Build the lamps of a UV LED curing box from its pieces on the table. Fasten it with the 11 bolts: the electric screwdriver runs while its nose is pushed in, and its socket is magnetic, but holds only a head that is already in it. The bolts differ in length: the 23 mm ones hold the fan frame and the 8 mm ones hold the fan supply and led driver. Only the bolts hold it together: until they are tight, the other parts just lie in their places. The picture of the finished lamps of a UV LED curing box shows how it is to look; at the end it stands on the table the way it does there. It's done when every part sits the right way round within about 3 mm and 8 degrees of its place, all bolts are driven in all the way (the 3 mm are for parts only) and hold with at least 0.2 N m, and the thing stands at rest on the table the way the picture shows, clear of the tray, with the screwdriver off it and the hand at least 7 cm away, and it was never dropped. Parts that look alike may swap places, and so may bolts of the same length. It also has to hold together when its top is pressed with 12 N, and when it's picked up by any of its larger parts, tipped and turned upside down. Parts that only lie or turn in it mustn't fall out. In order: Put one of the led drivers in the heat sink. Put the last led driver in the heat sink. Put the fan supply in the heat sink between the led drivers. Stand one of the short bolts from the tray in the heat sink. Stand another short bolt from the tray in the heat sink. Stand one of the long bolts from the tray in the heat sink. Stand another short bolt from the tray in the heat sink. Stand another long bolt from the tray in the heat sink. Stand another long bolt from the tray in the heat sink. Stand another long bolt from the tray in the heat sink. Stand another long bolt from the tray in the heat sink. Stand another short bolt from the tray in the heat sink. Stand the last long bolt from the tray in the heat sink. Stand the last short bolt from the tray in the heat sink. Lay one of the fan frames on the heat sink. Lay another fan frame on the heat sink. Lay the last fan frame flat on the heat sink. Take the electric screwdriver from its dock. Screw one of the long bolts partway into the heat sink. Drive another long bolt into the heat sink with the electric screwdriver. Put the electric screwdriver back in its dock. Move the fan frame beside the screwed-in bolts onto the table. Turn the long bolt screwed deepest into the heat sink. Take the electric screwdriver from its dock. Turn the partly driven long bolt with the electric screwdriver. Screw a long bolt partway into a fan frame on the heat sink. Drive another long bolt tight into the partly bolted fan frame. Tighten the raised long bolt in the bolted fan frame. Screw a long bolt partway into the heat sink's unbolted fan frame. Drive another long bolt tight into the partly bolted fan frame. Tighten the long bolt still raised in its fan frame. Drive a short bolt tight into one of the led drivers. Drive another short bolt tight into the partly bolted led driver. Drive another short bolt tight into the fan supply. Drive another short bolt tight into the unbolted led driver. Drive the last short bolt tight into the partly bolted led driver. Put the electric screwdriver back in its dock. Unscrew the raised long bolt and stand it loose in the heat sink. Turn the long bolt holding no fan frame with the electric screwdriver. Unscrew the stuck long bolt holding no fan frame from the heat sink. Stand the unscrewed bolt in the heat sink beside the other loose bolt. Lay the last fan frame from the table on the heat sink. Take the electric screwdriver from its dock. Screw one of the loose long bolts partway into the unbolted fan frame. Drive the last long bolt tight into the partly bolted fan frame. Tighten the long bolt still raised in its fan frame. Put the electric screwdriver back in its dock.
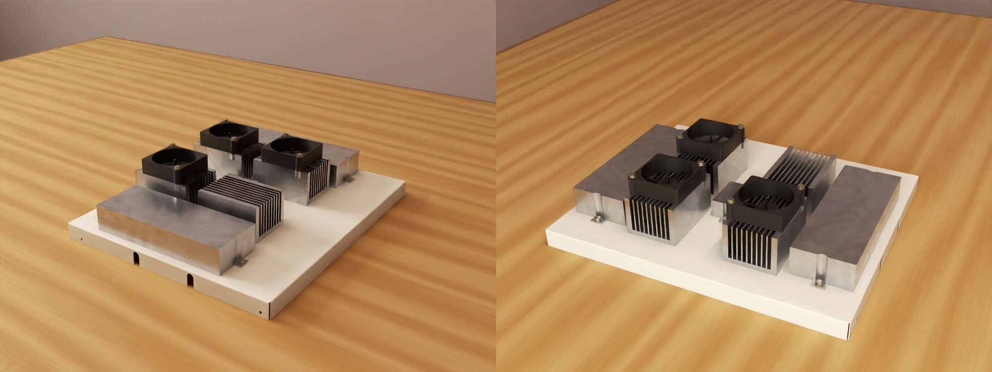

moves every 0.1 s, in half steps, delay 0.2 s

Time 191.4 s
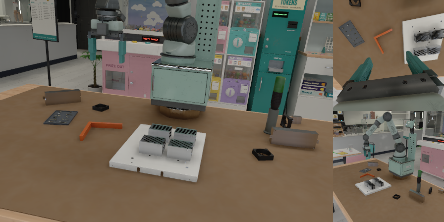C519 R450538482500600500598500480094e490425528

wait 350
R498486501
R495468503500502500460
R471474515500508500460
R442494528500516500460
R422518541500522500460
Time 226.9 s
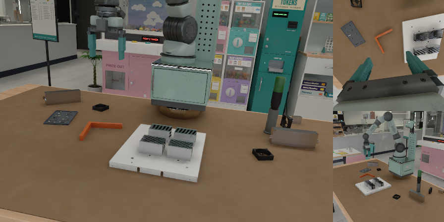C519 R448533483500600500598500478089e491424530

R412530548500524500471
R409540555500524500500
R414540559500524500500
R419540562500522500500
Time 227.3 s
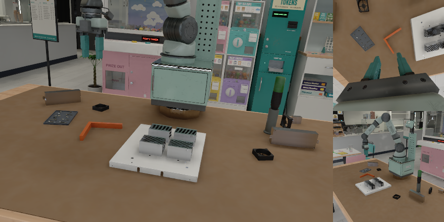C519 R431539492501600500593499463045e482428528

R421542566501522502500
R425546571499522503500
R430546572495522503500
R433546572490522507500
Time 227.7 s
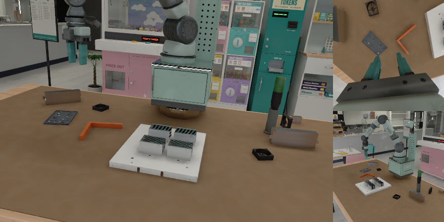C519 R414548506500600500586500448045e470434529

R433544572488522511500
R437542574483520514500
R439544581479520519500
R442548586477522523500
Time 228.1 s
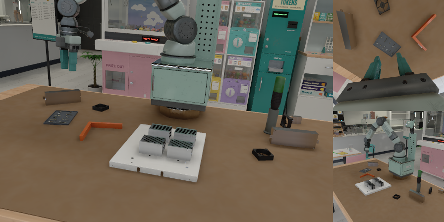C519 R401557520493599491577499436045e459438537

R448548579475520527500
R454546575475518527500
R459542574475518527500
R462540569476516529500
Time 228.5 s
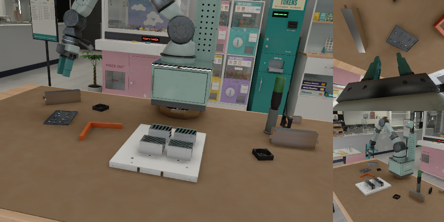C519 R390567537475594477567500425045e450444561

R467540569477514530500
R470540569478514532500
R472538562478514532500
R475540559480512531500
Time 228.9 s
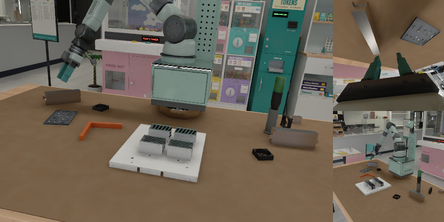C519 R383575552454583467558500419045e450462599

R484536537486508522500
R495538518
R500526500
hold
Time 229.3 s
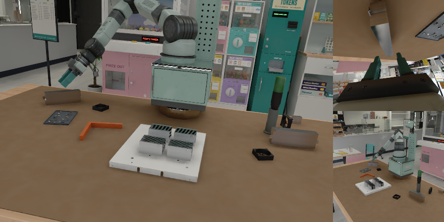C519 R379583560440571463553500415045e457484622

hold
R500500500
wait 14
R503510501497500499500
R507524500
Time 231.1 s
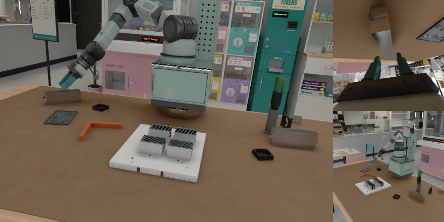C519 R379585560440571463553500415045e456486622

R507534500497500499500
R504534499
R500524500
hold
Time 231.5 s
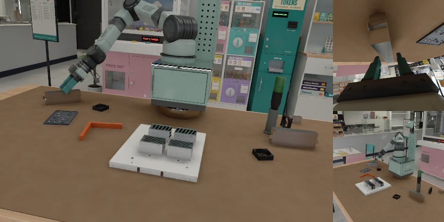C519 R381591560441571461553498415045e456492624

hold
R500500500500500500460
R500500500500500500460
R500500500500500500460
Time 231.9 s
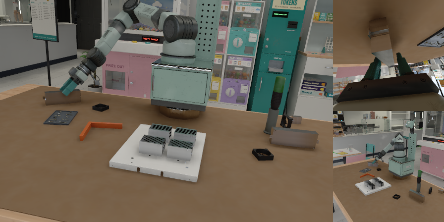C519 R381592560441571461553498415045e456494624

R500500500500500500465
hold
hold
hold
hold
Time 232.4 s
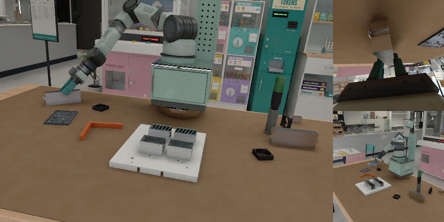C519 R380592560440570462553499415029e456494624

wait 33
R502498499
R502486496
R504468492501498497500
R514454474508496490500
R531448453512494482500
R548452428517488476500
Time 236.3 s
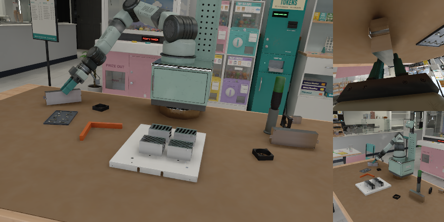C519 R381589559442572462553498416029e454485620

R557458417520486472500
R562466414521486471500
R560470421521488474500
R561472422521486478500
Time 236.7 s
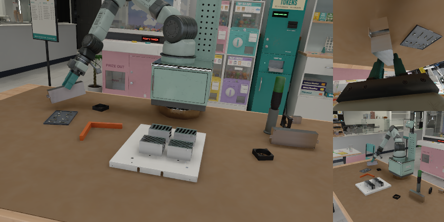C519 R392580544460586468560498420029e446459590

R559476426520486479500
R562478424520486479500
R561478427521486481500e541466341
R568476419521482481500
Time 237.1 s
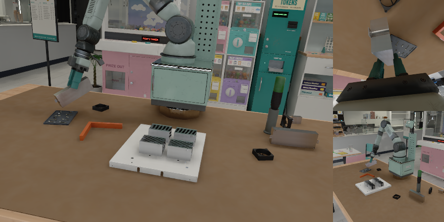C519 R404576529478595478567499426029e449445553

R569476424520482484500
R573476416520482484500
R573478419520482486500
R572478417520480486500
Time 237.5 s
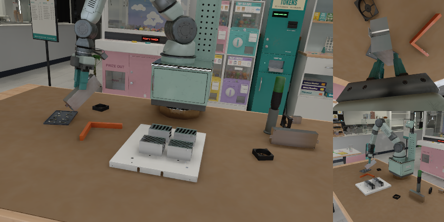C519 R419572512493599491575499434029e461441526

R570482421518478488500
R573484416520478486500
R576486416523478487500
R576486419524480486500
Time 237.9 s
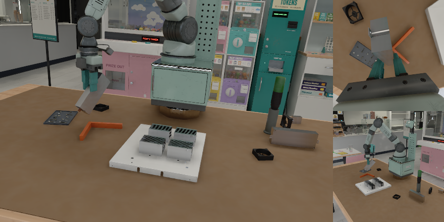C519 R434569495503600504584500446029e474441508

R577490421529480485500
R575492422533480485500
R573494423538480484500
R575496425540480485500
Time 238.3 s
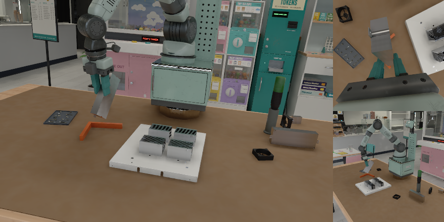C519 R450567479511596524591500458029e484448494

R574502428541480486500
R572510432541482486500
R561518441538486488500
R551526453532488490500
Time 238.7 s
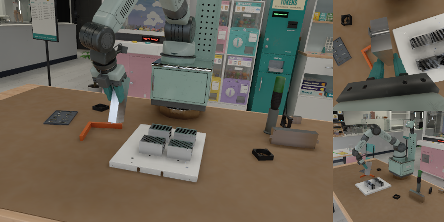C519 R465567463515584552596500472029e491464479

R531534471521492495500
R513532487511496498500
R501522497
R500510500
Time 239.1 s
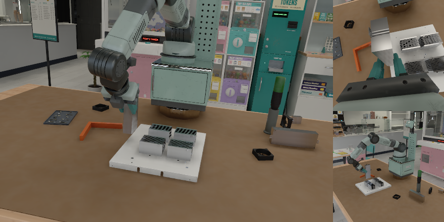C519 R474573455514572568598500479029e494480470

R499504503
R498502501
R498502501
R499502498
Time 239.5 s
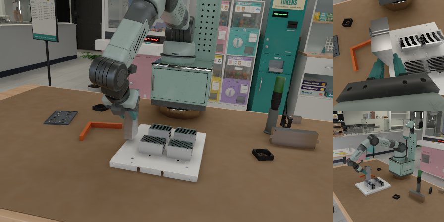C519 R474576455514571568598500479029e493481470

R500500500
hold
hold
R500496500504500499500
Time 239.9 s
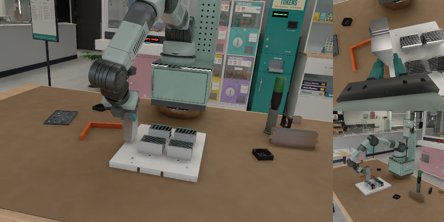C519 R474577455514571569598500479029e493482470

hold
hold
R499496498
hold
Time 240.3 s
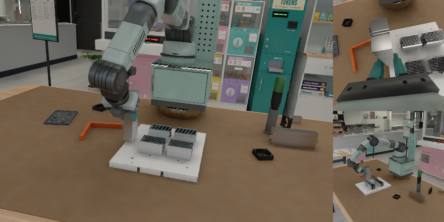C519 R474577455515571569598500479029e493483470

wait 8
R500498500
R500502500
R500504500
R498506501504502499500
R499506503
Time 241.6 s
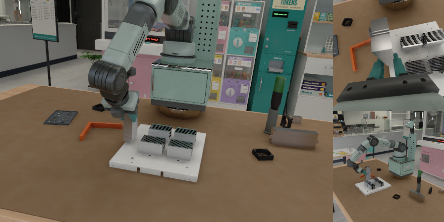C519 R473578455515571569598500479029e493483469

R499508503
R500506500
R500506500
R500504500
